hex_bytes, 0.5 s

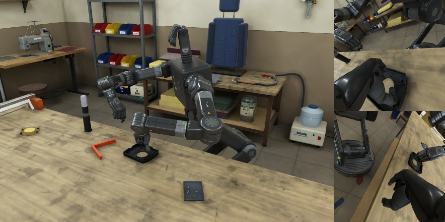R -293 666 1478, -17 98 13, 79 21 -58, 26, tips 15 19 124, 15 75 125, 6 44 74, -10 41 66, -22 39 59. L -103 698 1192, 14 99 2, 18 0 -98, 31, tips 16 -15 108, 16 -79 108, 6 -43 74, -10 -40 66, -21 -39 60. Base. Camera 734, -1 39 92, 100 2 0

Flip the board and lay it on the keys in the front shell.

800800800800800800BB480080080080080080080080080080080080080080080071B6DF6FB81787D7F5AC8800800800800800800800800800800800800800800800800800800
